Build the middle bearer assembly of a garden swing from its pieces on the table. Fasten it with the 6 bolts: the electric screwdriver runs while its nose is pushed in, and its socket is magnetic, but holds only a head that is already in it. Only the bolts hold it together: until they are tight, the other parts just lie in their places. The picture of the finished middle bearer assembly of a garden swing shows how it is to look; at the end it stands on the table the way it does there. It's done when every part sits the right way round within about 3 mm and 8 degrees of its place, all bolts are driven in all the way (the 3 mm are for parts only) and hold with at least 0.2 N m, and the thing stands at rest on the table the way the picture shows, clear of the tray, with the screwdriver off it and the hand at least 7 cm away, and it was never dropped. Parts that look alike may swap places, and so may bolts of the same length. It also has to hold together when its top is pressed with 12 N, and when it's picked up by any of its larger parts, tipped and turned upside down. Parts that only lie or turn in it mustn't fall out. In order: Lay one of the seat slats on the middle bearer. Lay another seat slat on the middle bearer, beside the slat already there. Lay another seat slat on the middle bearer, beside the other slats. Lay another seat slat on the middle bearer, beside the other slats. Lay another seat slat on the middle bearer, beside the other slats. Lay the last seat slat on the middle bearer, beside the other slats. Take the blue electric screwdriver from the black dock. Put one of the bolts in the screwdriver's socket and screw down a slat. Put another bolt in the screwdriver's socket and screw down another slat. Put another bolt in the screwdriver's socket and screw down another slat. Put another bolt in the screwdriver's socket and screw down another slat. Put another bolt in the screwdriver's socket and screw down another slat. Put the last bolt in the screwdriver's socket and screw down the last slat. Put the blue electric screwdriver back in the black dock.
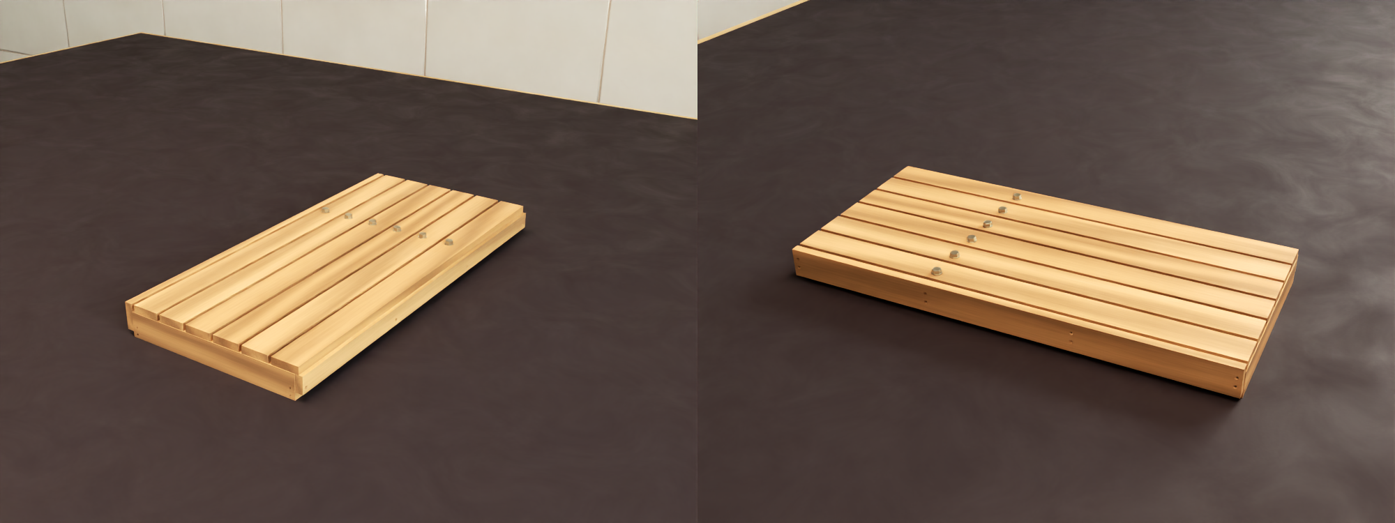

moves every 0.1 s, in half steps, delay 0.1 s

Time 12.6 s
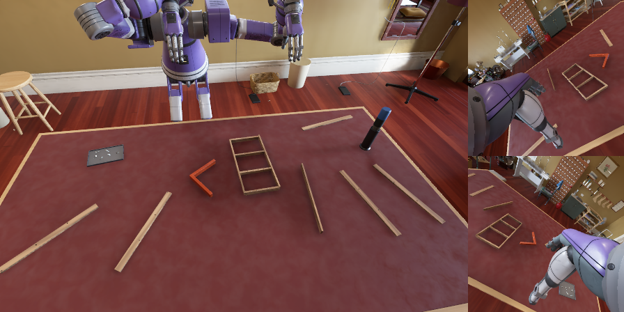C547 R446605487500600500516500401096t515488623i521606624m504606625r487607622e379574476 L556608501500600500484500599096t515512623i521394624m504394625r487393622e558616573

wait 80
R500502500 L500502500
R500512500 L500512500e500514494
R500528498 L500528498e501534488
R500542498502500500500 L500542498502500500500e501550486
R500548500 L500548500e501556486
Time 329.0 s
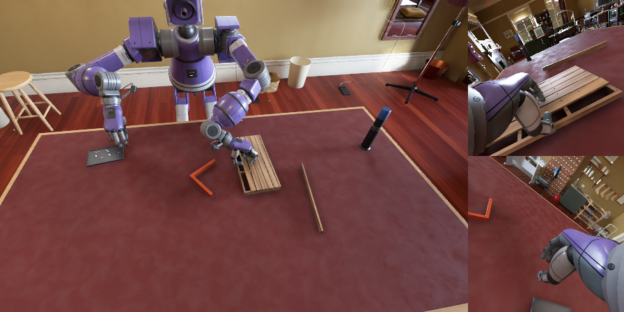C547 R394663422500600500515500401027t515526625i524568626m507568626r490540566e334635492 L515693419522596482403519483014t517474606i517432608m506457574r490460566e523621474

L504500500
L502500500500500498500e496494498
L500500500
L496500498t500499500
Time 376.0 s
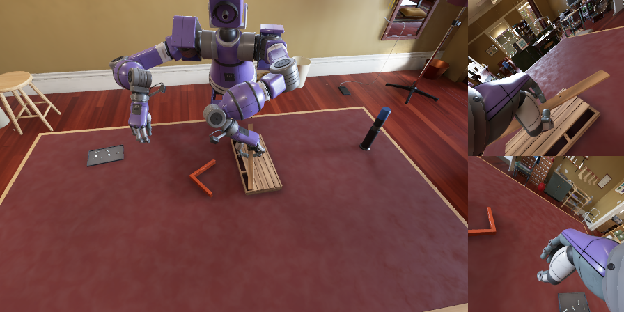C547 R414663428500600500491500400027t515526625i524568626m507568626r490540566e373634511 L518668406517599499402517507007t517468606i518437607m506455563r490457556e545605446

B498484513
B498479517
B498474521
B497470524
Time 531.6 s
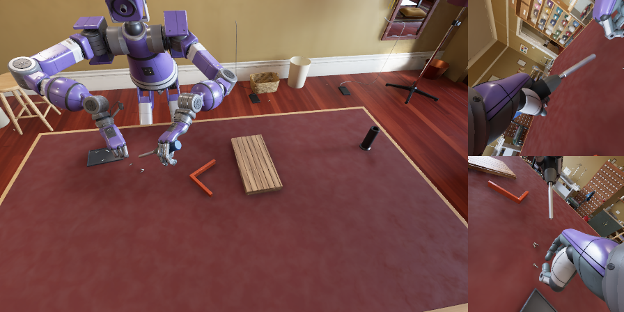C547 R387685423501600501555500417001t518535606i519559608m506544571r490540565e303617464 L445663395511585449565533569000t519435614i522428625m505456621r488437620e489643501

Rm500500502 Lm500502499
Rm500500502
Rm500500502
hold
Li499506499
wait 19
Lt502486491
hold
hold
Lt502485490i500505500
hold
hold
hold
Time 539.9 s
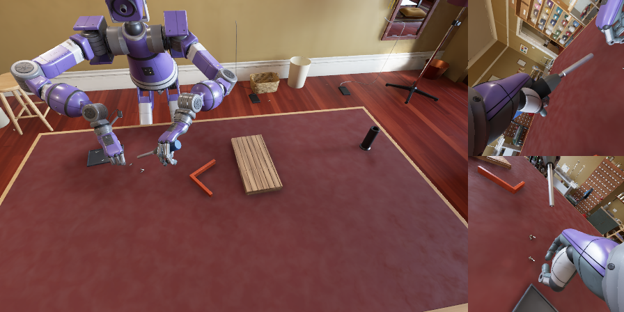C547 R383691418499600500553500415002t518534606i519560608m506543574r490540566e303620464 L445663395511585449565533569000t519436617i522426625m504457621r488441620e489643501

Lr500497501
Lm501504498r500497501
Lm501504499r500499500
Lm501505498r500502499
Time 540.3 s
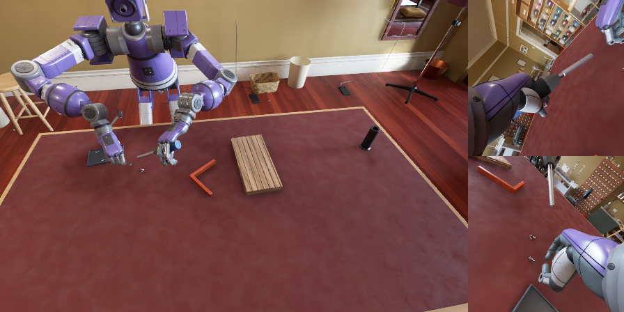C547 R383691418499600500553500415002t518534606i519560608m506543574r490540566e303620464 L445663395511585449565533569000t518436617i522426625m504456622r488438621e489643501

Lm501507496
Lm502507496r500503499
Lt503473479r500501500
Lm501504498
Lr500498501
hold
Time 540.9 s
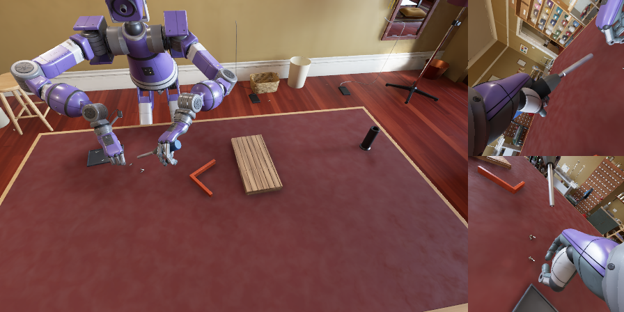C547 R383691418499600500553500415002t518534606i519560608m506543574r490540566e303620464 L445663395511585449565533569000t518435616i522426625m503456622r487440621e489643501

R506504502 Lm502505498
R516508505
R525514508500498502500 Lm501507497
R529520510500496502500 Lm499511494
R523522508500496500500
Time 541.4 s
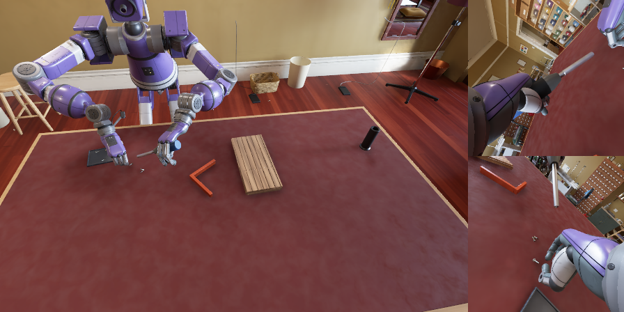C547 R386693419499600500554501416002t518534606i519560608m506543574r490540566e305622463 L445663395511585449565533569000t521435616i522426625m506454623r487439621e489643501

R510522503 Lm501507496
R502518500e506504498 Lt502473480m501504498
R500514498
R500512498 Lm501505498
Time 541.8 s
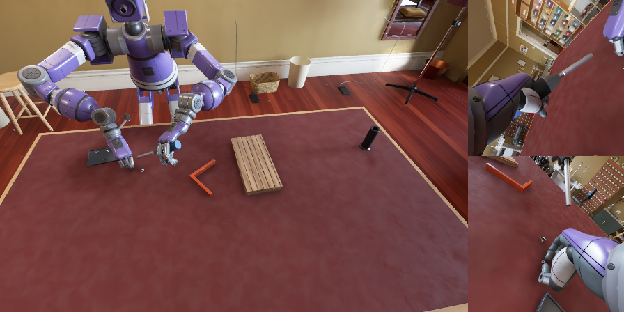C547 R389698420498600500555501417002t518534606i519560608m506543574r490540566e308624462 L445663395511585449565533569000t519435616i522426625m504457621r487439621e489643501

R500510498 Lt503472478m500508496
R500508500 Li499508500
Ri499501501
Li499510499m501506497
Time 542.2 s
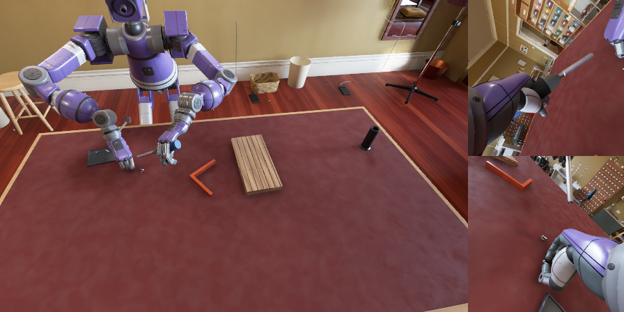C547 R390699420499600499555500417002t518534606i519559607m506543574r490540566e309625462 L445662395511585449565533568000t519435616i522425625m504456622r487439621e489643500

Rt500502500i500499501
Rt500502499i500499500m500500499 Li500511499m501505498
Rt500504498i500497499m500500497r500500498
Rt501505497i501495498r500500497
Rt501504498m500500497r500500497 Li500510499
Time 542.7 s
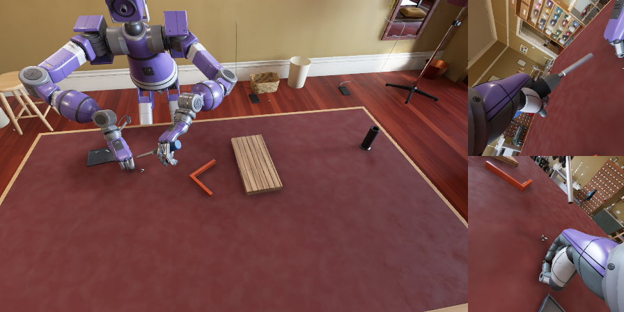C547 R390700420499600499555500417000t518537605i519558606m506543573r490540565e309625462 L445663395511585449565533569000t519435616i521425625m504456622r487439621e489643501

Rt500503499m500500497r500500497
Rm500500497r500500497
Rt500502500i500498500m500500497r500500497 Lm501506496
Rm500500497r500501497
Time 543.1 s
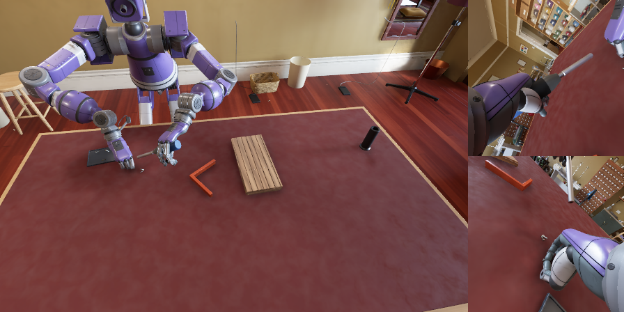C547 R390700420499600500555500417000t518540604i519554605m507543569r490540561e309625462 L445663395511585449565533569000t519435616i521425625m504456622r487439621e489643500

Rt500500501i500499501m500500497r500501497 Lt502472478m501507496
Ri500500501 Li500509500m499509496
Rt500499501i500501501m500501500r500501500
Rt500501500i500499501m500501501r500500502 Li500510499m501506498
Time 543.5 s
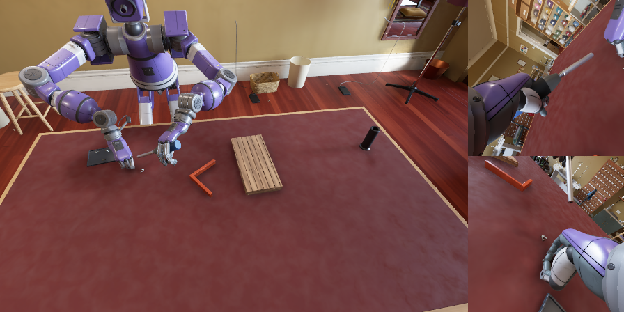C547 R390700420499600499555500417000t518540605i519554606m507543565r490541557e309625462 L445663395511585449565533569000t518435616i521425625m504457621r487439621e489643500

R498506502t500504499i500497500m500501500r500501501 Li500511499
Rt500504498m500500498r500501499 Lt503472478m501506497
Rt500504498i500496499m500500498r500501498
Rm500500498r500501498
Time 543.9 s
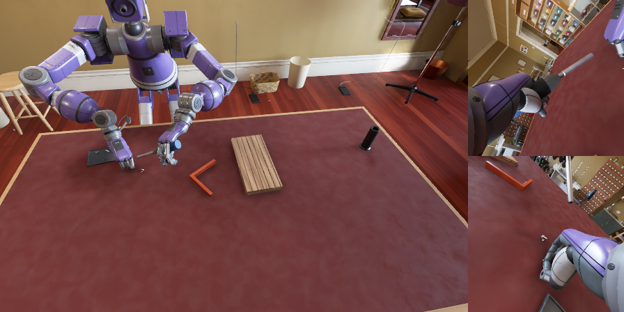C547 R390700420499600499555500417000t518540605i519554606m507544565r490542558e309625462 L445662395511585449565533569000t518435616i522425625m504456622r487439621e489643500

R496508502t501504498m500501499
Ri501496499 Lm501507496
R498504502r500500499
R498502502
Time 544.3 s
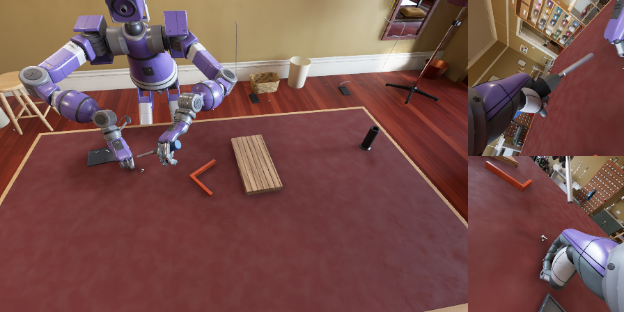C547 R390700420499600499555500417000t518540604i519554606m507545563r490543556e309625462 L445663395511585449565533569000t518435616i522425625m504456622r487439621e489643501

R498496502t500503499i500497499 Lm501506497
R498490502t500502500i500498500m500499501r500499501 Lt503472477
R500484500i500498499m500499502r500499502
R500480498t500503499i500497499r500499502
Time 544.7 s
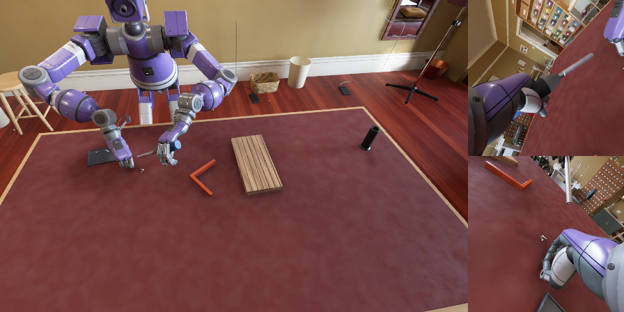C547 R389698420499600500555501417000t518541605i519553607m507545563r490543556e308624462 L445663395511585449565533569000t518435616i522425625m504457622r487439621e489643500

R500478498t500504498i500496498
R502482498t500505497i501495497 Li499510499
Rm500501499r500501499
R500496500m500501498
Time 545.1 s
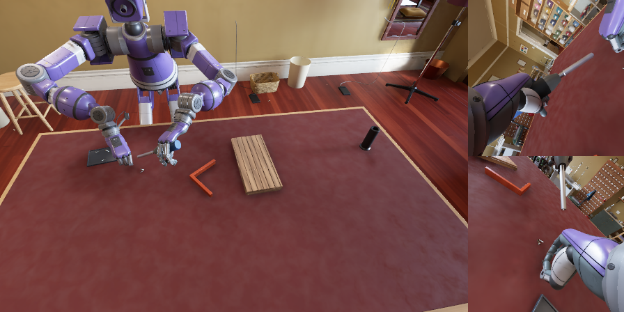C547 R390694420499600500555501417000t518541605i519553607m507544565r490542558e308622462 L445663395511585449565533568000t518434615i522425625m505457622r487439621e489643500

Lt503472478
Rr500500499
hold
R500496500500502498500 Lt503471477
R502486498500506494500
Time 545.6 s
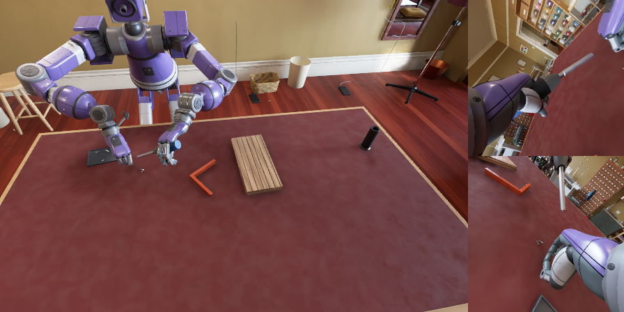C547 R390694420499600500555501417000t518541605i519553607m507545563r490543556e308622462 L445663395511585449565533569000t518435616i521425625m505457622r487439621e489643500

R504478496499512488500t501505498
R506478494497518482500
R509482491496524476500
R511484491498526474500e488516507 Lt504471476
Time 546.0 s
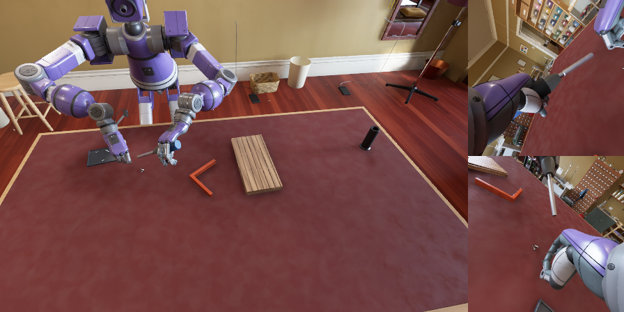C547 R391690418507600498547495412000t518541605i519553607m507545563r490543556e306623463 L445663395511585449565533568000t518435616i521425625m505457622r487439621e489643500

R511484489500524474500
R511484487500524474500
R511486489500526472500
R509488491502524472500
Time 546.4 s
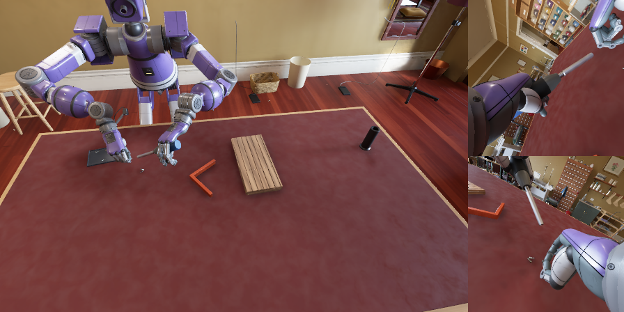C547 R394686416526596495528487405000t518541605i519553607m507545563r490543556e304627465 L445662395511585449565533569000t518434615i521425625m505457622r487439621e489643500

R509488489504522474500
R511486487506524473500
R513484489506524473500
R515484487506522471500e504516504
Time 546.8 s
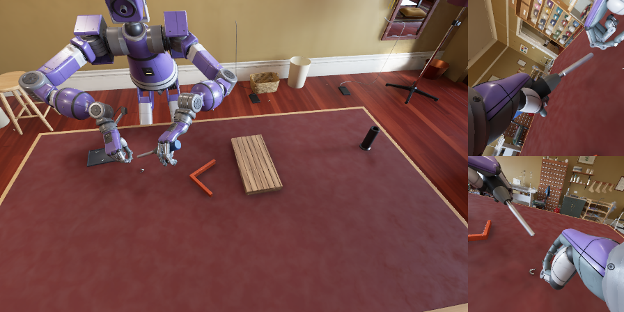C547 R397683413544589491507487401000t518541606i519553607m507545563r490543556e303633466 L445662395511585449565533569000t519434615i521425625m505457622r487439621e489643500

R515486487508520471500
R513488487508520471500
R515488489506518475500
R517486491505510486500
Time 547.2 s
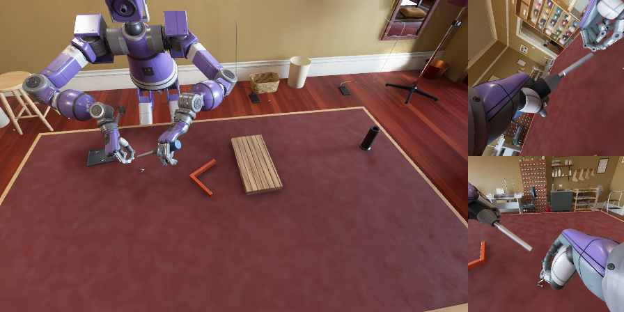C547 R401679410561578487488493401000t518541606i519553607m507545563r490543556e304637467 L445663395511585449565533569000t519434615i521425625m505457622r487439621e489643501

R516488495502504494500
R508492497500502498500
hold
hold
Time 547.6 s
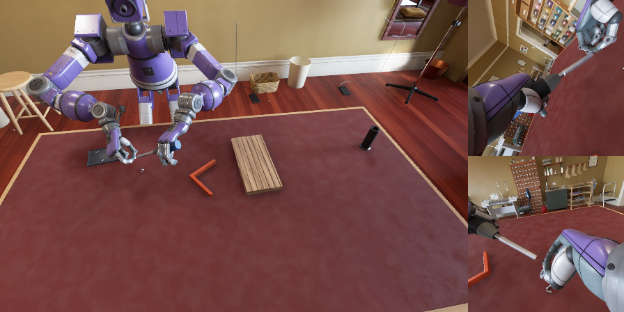C547 R404677409566574486483496402000t518541606i519553607m507545563r490543556e306638467 L445663395511585449565533569000t519434615i521425625m505457622r487439621e489643500

hold
Ri501494496
Lt503472477
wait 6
R504498500
R510494499
R514492499
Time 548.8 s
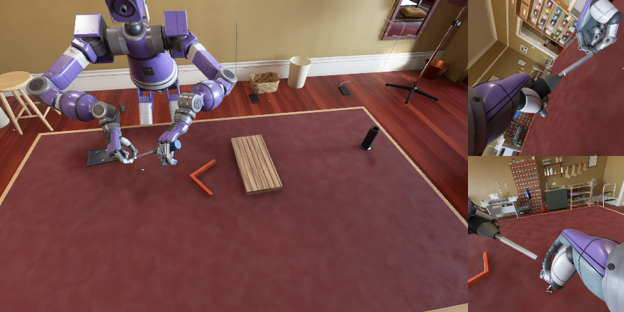C547 R404676409566574486483496402000t518541606i519553607m507545563r490543556e306638466 L445663395511585449565533569000t518434615i521425625m505457622r487439621e489643500

R512492499t500505498
R508492499
R506494500
R506496500
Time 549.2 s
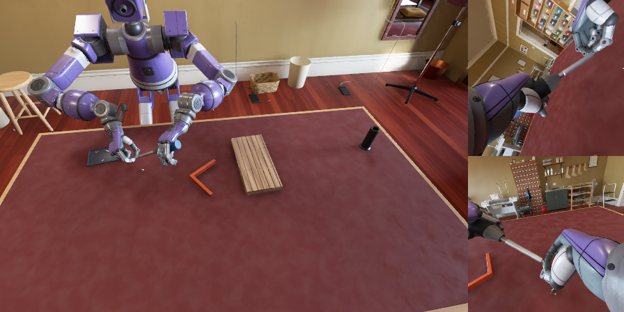C547 R407675408565574486483496402000t518541606i519553607m507545563r490543556e308638465 L445663395511585449565533569000t518434615i521425625m505457622r487439621e489643500

hold
hold
hold
hold
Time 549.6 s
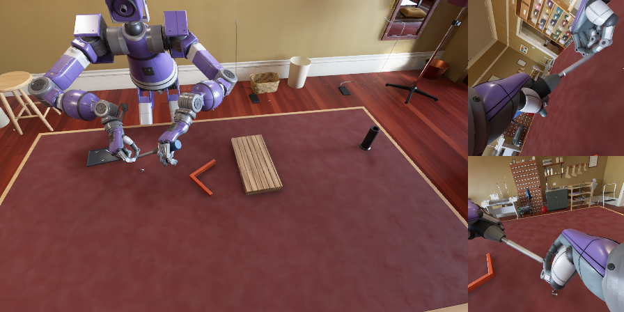C547 R407674408565574486483496402000t517541606i519553607m507545563r490543556e309638465 L446662395511585449565533568000t518434615i521425625m505457622r487439621e489643501

hold
R500502500504496500500
R500502498510494499500
R500500496518490497500e498474494
R500500496524484496500
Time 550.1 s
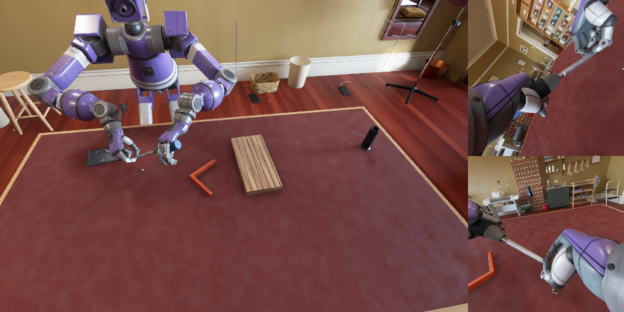C547 R407675408566574490485500401000t517541606i519553607m507545563r490543556e309637465 L445663395511586449565533568000t518434615i521425625m505457622r487439621e489643501

R498500498526482496500
R498500498526484494500
R498498496526484494500
R500500496528484496500t501504498
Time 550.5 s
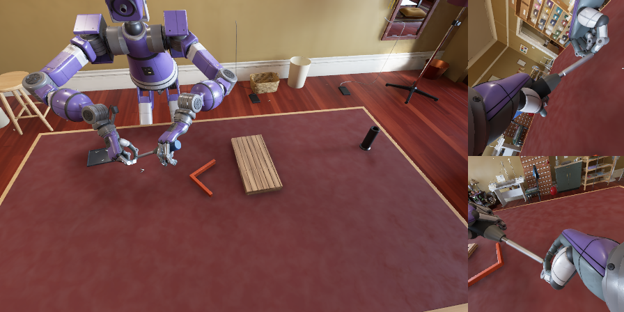C547 R407675408569572512497518402000t517541606i519553607m507545563r490543556e308631463 L445663395511585449565533568000t518434615i521425625m505457622r487439621e489643501

R500500500524486496500
R500498500518488497500
R500498500510492497500
hold
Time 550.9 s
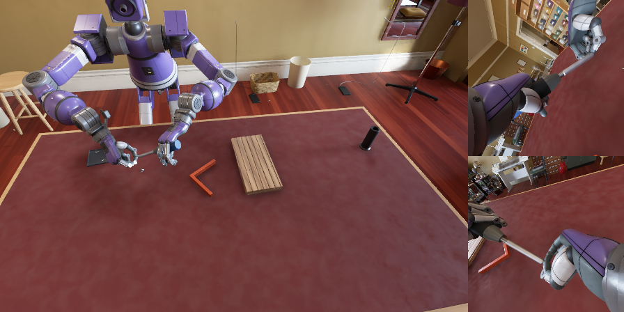C547 R407675409569566531508535407000t517541606i519553607m507545563r490543556e311629462 L445663395511585449565533569000t518434615i521425625m505457622r487439621e489643501

R500500502502500500500
hold
hold
hold
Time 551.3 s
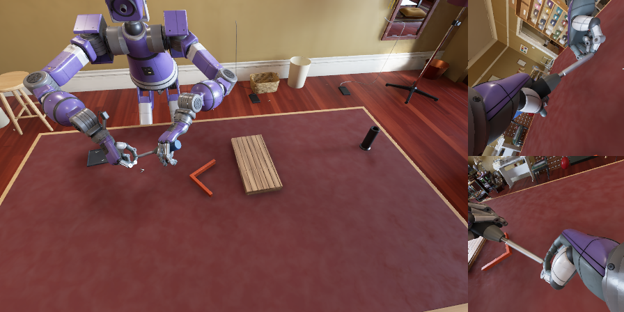C547 R407674409569565533510537408000t517541606i519553607m507545563r490543556e311629462 L445663395511585449565533568000t518434615i521425625m505457622r487439621e489643501

R502502498506496500500
R502500498514492497500
R500500498520488497500
R500502498524484496500
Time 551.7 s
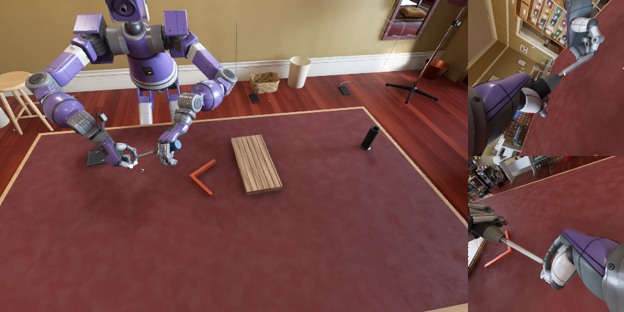C547 R407674409568561541514544411000t517541606i519553607m507545563r490543556e313630461 L445663395511585449565533569000t518434615i521425625m505457622r487439621e489643501

R500502498526484494500
R502500498526484494500
R502500498526482494500
R502502498524482494500
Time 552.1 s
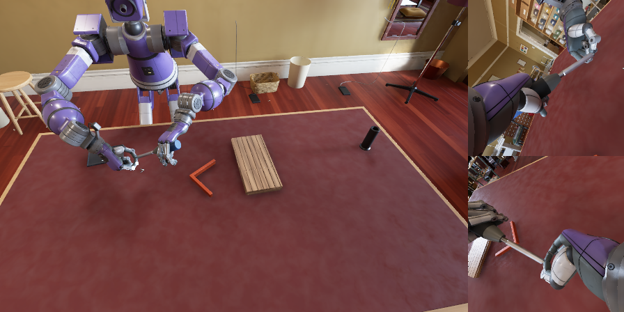C547 R407674409564549560527559424000t517541606i519553607m507545563r490543556e322633459 L445663395511585449565533569000t518434615i521425625m505457622r487439621e489643501

R502502498522486496500
R502500498516490497500
R500500500508494499500
hold
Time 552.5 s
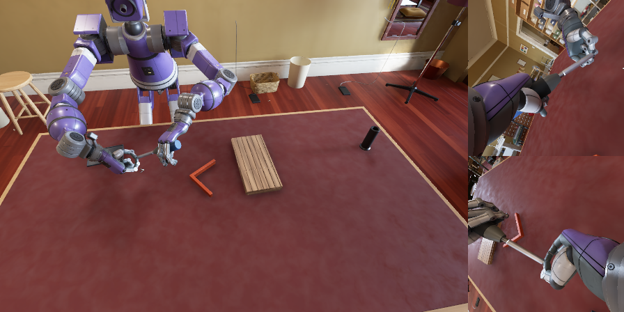C547 R407674409559537572536568436000t517541606i519553607m507545563r490543556e336633457 L445663395511585449565533569000t518434615i521425625m505457622r487439621e489643501

Rt501504498
hold
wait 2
R498502500
Rt502504498
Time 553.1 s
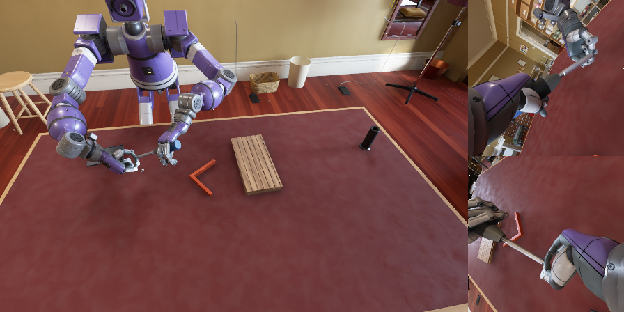C547 R407674409558537572536568436000t517541606i519553607m507545563r490543556e337632457 L445663395511585449565533569000t518434615i521425625m505457622r487439621e489643501

hold
hold
hold
hold
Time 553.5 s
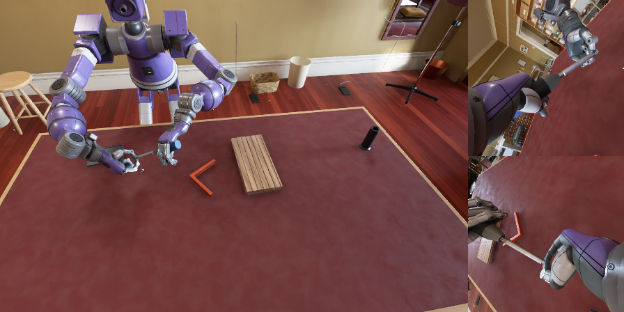C547 R407674409558537572536568436000t518541606i519553607m507545563r490543556e337633457 L445663395511585449565533569000t518434615i521425625m505457622r487439621e489643501

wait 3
R502500500500502500500
R504500500
hold
R500498498t500505498
hold
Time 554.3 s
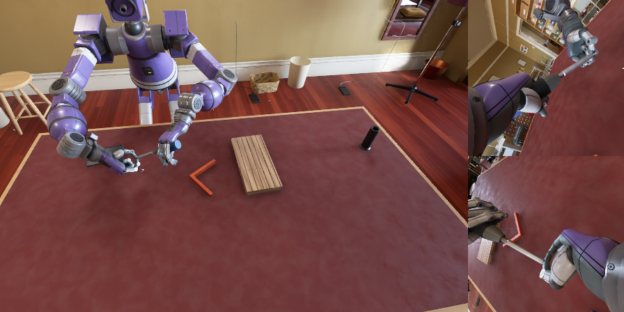C547 R408674409559537572535568436000t519541606i519553607m507545563r490543556e337633457 L445663395511585449565532569000t518434615i521425625m505457622r487439621e489643501

R498496500
R498496504
R500498506
R502502504
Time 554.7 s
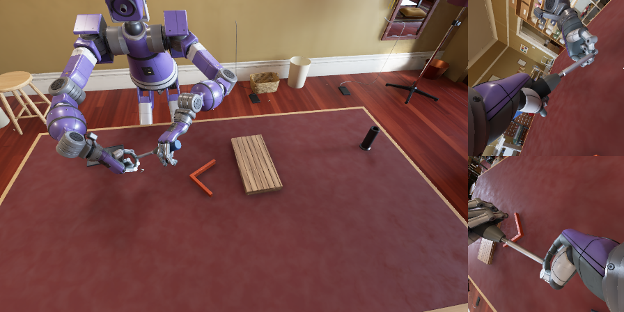C547 R407674409559537572535568436000t519541606i519553607m507545563r490543556e336633457 L445662395511585449565533569000t518434615i521425625m505457622r487439621e489643501

R502504500
R502504498498502500500
R500502498496504500500
R498498498488506501500i501494495e462496501
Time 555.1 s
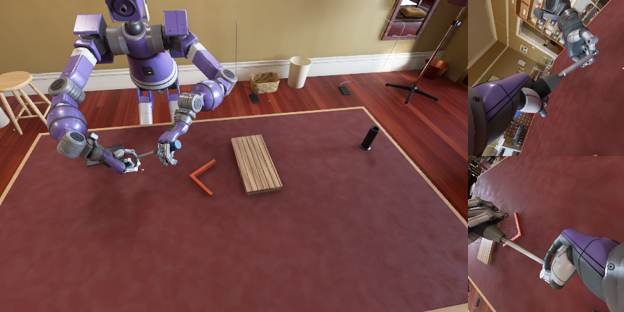C547 R408674409559538571535568435000t518541606i519553607m507545563r490543556e335633457 L446663395511585449565532569000t518434615i521425625m505457622r487439621e489643501

R498498500480512503500t500504498
R498496502476516506500
R500496502472518506500
R500498502472518506500
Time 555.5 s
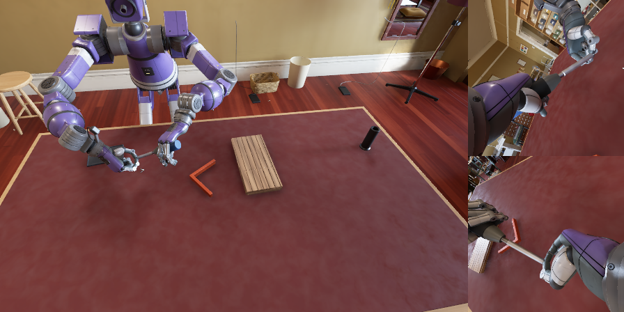C547 R408674409564548561527560424000t518541606i519553607m507545563r490543556e324632458 L445663395511585449565533569000t518434615i521425625m505457622r487439621e489643500

R500498504472518504500
R498498502474516504500
R498498502476514504500
R500498502484510503500
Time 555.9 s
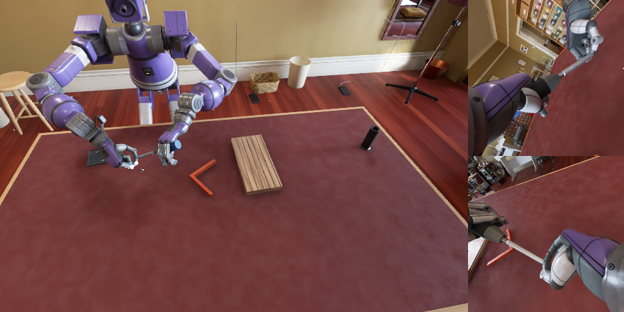C547 R408675409568561540514543411000t518541606i519553607m507545563r490543556e314629461 L445663395511585449565533569000t518434615i521425625m505457622r487439621e489643500

hold
hold
hold
hold
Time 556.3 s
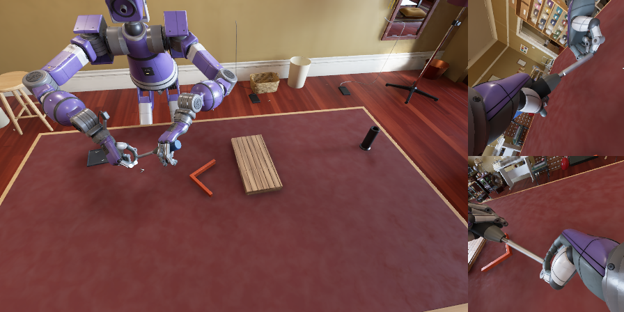C547 R408674408569565533510537407000t518541606i519553607m507545563r490543556e312628461 L445663395511585449565533569000t518434615i521425625m505457622r487439621e489643500

R500500500498502500500
R500500500492506503500
R500498500486508503500
R500498502480512503500
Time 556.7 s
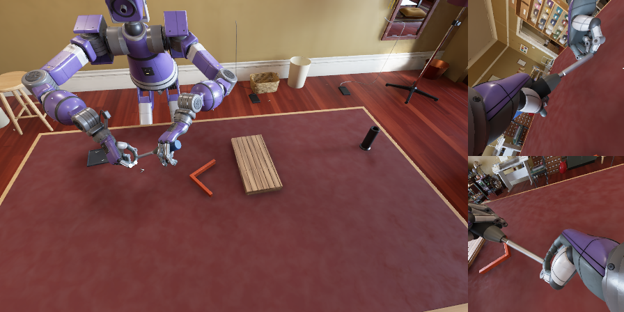C547 R408675408569567528507533406000t518541606i519553607m507545563r490543556e311628461 L445663395511585449565533569000t518434615i521425625m505457622r487439621e489643500

R500498504476516506500e488492505
R500498504474518506500
R500500504472516504500
R500502504472516504500
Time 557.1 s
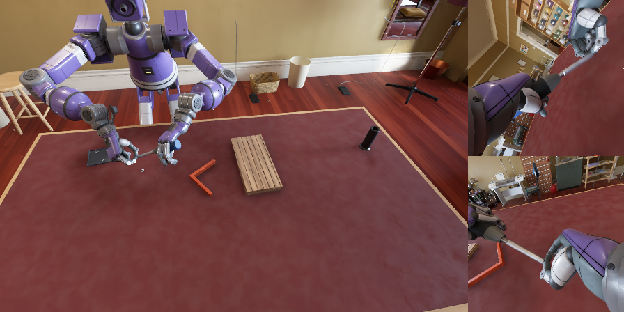C547 R408674408568572508495515401000t518541606i519553607m507545563r490543556e309627462 L445662395511585449565533569000t518434615i521425625m505457622r487439621e489643501

R500500502474516504500
R500500502478514504500t500504499
R500498500484510503500e506512500
R500500500492506503500
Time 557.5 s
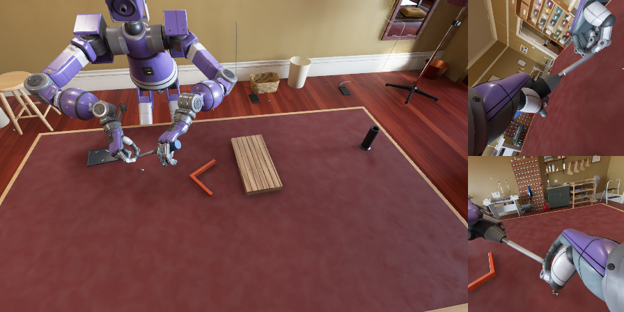C547 R407674408566574487484497401000t518541606i519553607m507545563r490543556e309633464 L445663395511585449565533569000t518434615i521425625m505457622r487439621e489643501

hold
hold
R500500500
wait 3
R498500502 Li501510499
hold
